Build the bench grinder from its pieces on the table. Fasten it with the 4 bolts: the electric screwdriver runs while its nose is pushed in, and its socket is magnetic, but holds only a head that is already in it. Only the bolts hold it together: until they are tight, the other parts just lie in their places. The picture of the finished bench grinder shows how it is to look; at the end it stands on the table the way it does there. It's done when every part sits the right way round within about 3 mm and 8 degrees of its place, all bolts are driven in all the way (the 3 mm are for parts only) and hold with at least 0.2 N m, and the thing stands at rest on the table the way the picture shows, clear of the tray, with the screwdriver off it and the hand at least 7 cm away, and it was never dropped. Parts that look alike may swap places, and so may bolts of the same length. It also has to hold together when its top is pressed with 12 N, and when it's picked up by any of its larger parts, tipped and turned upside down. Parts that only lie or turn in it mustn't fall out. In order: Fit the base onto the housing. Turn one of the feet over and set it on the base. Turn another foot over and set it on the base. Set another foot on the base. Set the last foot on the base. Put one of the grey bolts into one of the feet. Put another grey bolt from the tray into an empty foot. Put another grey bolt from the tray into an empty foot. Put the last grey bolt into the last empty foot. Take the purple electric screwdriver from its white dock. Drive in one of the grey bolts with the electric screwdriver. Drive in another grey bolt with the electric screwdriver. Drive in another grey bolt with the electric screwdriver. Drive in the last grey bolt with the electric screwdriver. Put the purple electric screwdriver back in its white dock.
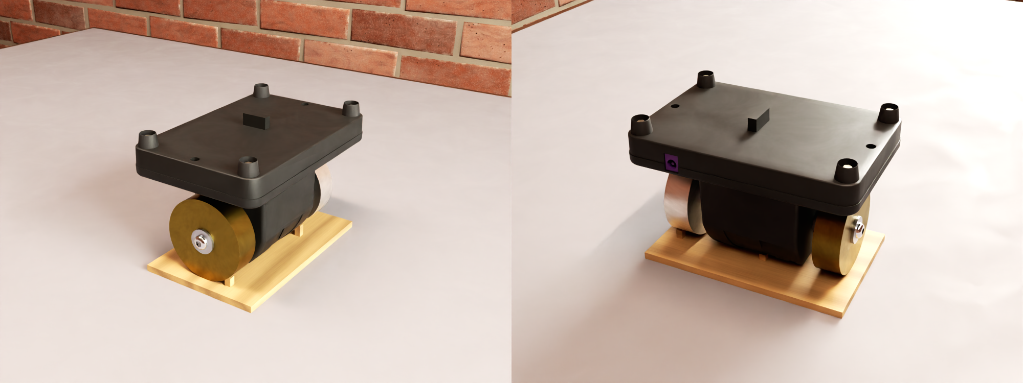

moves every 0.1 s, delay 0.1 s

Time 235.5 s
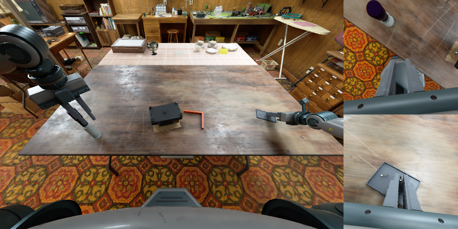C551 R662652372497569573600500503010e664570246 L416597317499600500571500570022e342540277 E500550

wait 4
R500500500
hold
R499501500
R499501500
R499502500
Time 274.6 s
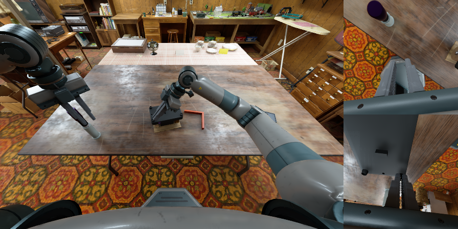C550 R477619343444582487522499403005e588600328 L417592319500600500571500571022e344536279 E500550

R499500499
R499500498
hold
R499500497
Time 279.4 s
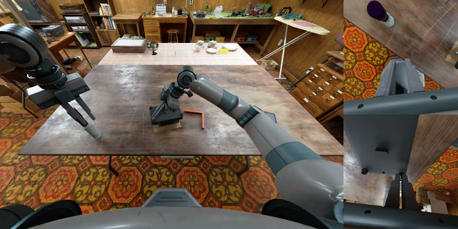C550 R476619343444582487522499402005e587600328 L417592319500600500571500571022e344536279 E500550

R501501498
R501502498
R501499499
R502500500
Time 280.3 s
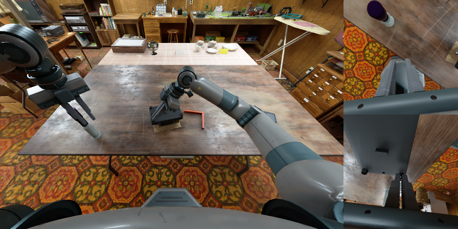C550 R477619343444582487522499402005e588600328 L417592319500600500571500571022e344536279 E500550

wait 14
R502501499
R502501498
R502500498
hold
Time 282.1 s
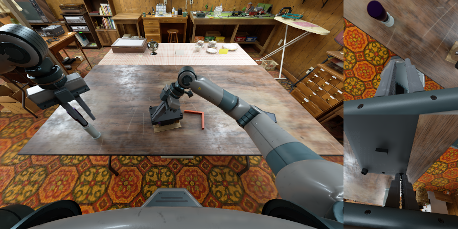C550 R477619343444582487522500402005e588600328 L417592319500600500571500571022e344536279 E500550

R503500499
hold
R502500500
hold
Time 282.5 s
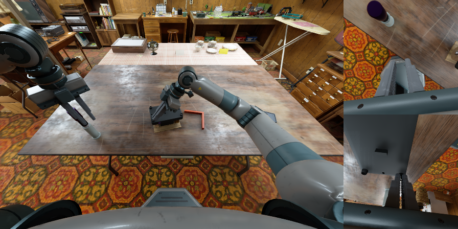C550 R477619343444582487522499402005e588600328 L417592319500600500571500571022e344536279 E500550

R500500501
hold
R499500500
hold
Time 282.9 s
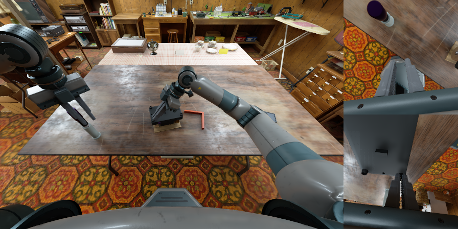C550 R477619343444582487522499402005e588600328 L417592319500600500571500571022e344536279 E500550

R499500499
R499500498
hold
R499500497
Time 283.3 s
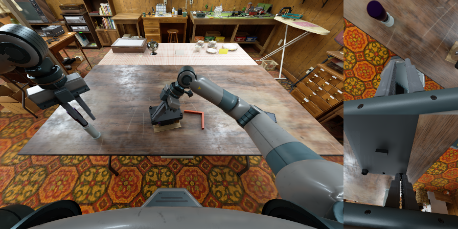C550 R477619343444582487522499402005e587600328 L417592319500600500571500571022e344536279 E500550

R500500497
R501500497
R502500497
hold
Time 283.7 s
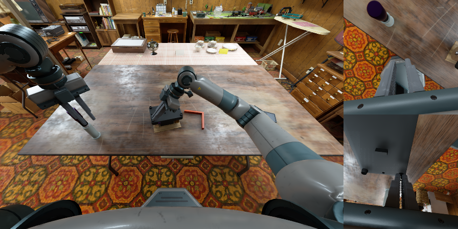C550 R476619343444582487522500402005e587600328 L417592319500600500571500571022e344536279 E500550

R503500498
R503500499
R502500500
R501500501
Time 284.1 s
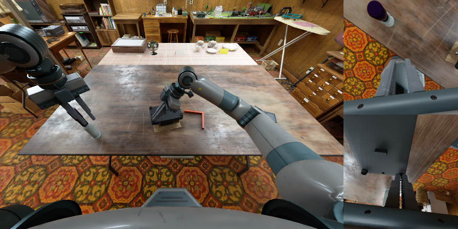C550 R477619342444582487522499402005e588600328 L417592319500600500571500571022e344536279 E500550

hold
R500500500
hold
R499500499
hold
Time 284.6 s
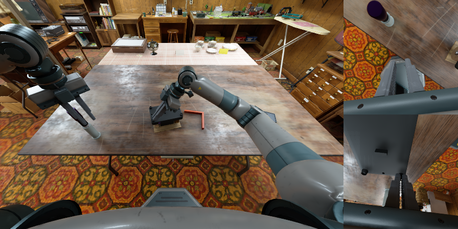C550 R477619343444582487522499402005e588600328 L417592319500600500571500571022e344536279 E500550

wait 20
R500499498
R500498498
hold
R500497498
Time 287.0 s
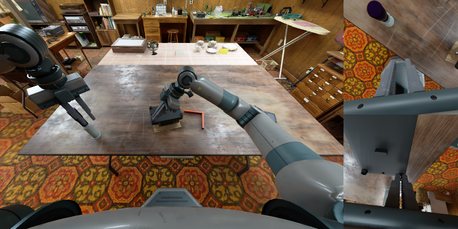C550 R477619342444582487522499402005e587600328 L417592319500600500571500571022e344536279 E500550

R500498498
hold
R500500499
R500501499
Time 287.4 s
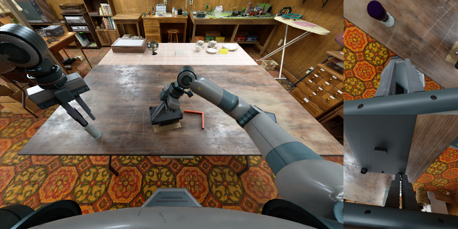C550 R476618342444582487522499402005e587600328 L417592319500600500571500571022e344536279 E500550

hold
R501501499
R501501499
hold
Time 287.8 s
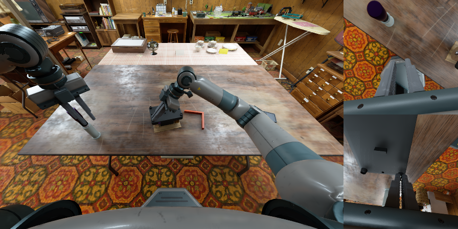C550 R476619342444582487522499402005e587600328 L417592319500600500571500571022e344536279 E500550

R501499499
R502500500
hold
hold
hold
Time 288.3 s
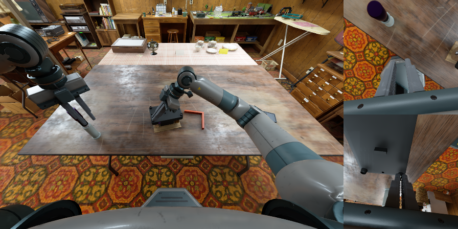C550 R476619342444582487522499402005e587600328 L417592319500600500571500571022e344536279 E500550

hold
hold
hold
hold
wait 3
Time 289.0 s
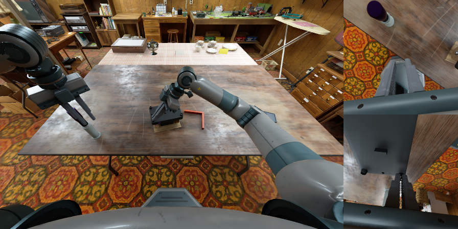C550 R476619342444582487522499402005e587600328 L417592319500600500571500571022e344536279 E500550

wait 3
R501500499
R501501499
hold
R501501498
R501501498
hold
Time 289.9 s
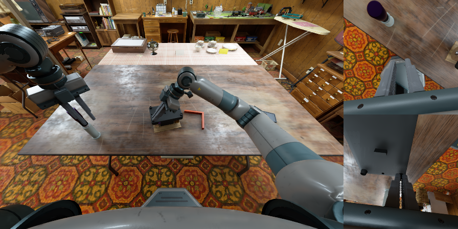C550 R476619342444582487522499402005e588600327 L417592319500600500571500571022e344536279 E500550

hold
R500500499
hold
R500501499
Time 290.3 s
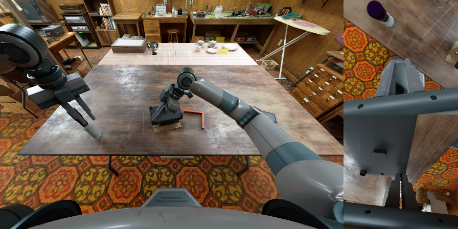C550 R476620342444582487522499402005e588600327 L417592319500600500571500571022e344536279 E500550

hold
R500501498
hold
R500501498
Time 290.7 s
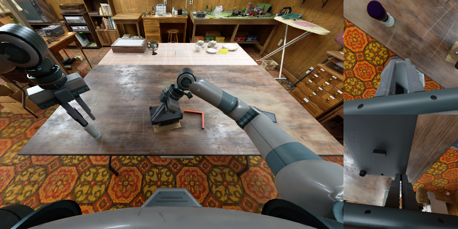C550 R476620342444582487522499402005e587601327 L417592319500600500571500571022e344536279 E500550

hold
R501501499
R501499499
hold
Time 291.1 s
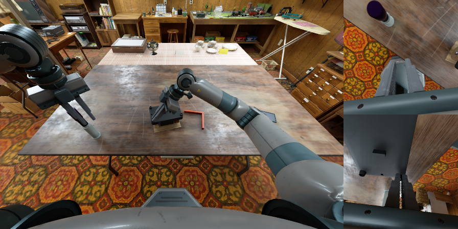C550 R476620342444582487522500402005e587601327 L417592319500600500571500571022e344536279 E500550

hold
hold
hold
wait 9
R501499499500500500514
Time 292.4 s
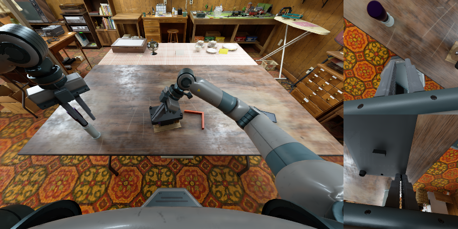C550 R476620342444582487522499402005e587601327 L417592319500600500571500571022e344536279 E500550

hold
hold
hold
hold
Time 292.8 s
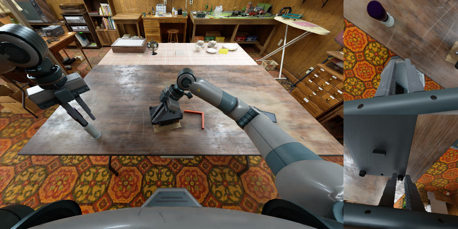C550 R476620342444582487522499402019e587601327 L417592319500600500571500571022e344536279 E500550

hold
hold
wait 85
R501497498
R502494499
